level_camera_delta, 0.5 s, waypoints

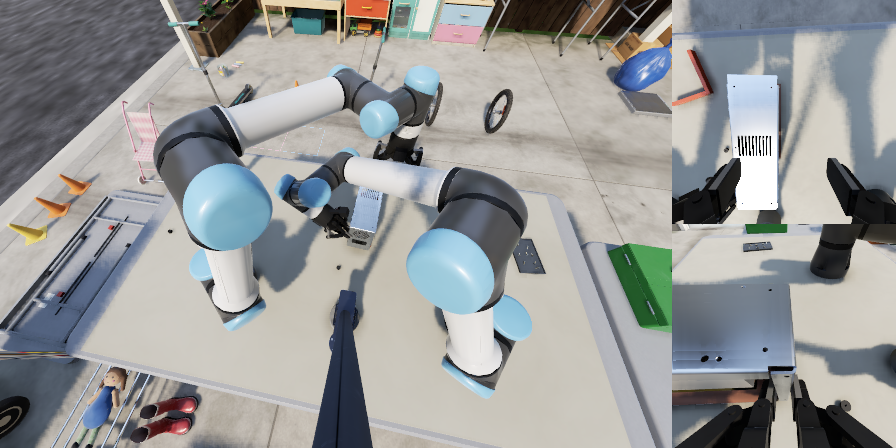R 39 728 374, 69 70 -18, -26 0 -97, 15. L 192 564 527, -1 100 0, 98 1 -22, 85. Camera 846, 0 87 49, 100 0 0

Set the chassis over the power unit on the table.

R501500506500500500485 L500500500
